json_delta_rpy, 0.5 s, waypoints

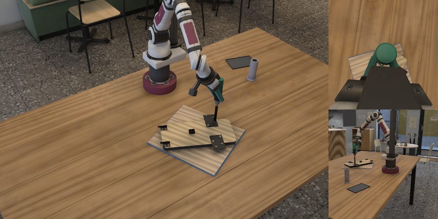R 388 35 166, -2 50 -87, 100 3 0, 30. Camera 1183 -754 1045, -63 42 -65, 55 83 0

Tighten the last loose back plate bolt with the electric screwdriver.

{"arm": {"position": {"x": 0.5, "y": -2.2, "z": -0.3}, "rotation": {"roll": 0.3, "pitch": 0.0, "yaw": 0.0}, "grip": 0.00}}
